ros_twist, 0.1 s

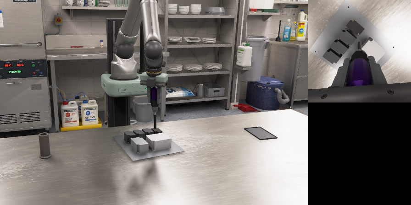R 504 25 208, -8 7 -99, 63 77 0, 31. Base. Camera 1755 -408 595, -91 31 -29, 32 95 2

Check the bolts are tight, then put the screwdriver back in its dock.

twist: {linear: {x: 0.000, y: 0.000, z: 0.000}, angular: {x: 0.00, y: 0.00, z: 0.00}}
gripper: {position: 0.000}
cmd_vel: {linear: {x: 0.000, y: 0.000}, angular: {z: 0.00}}
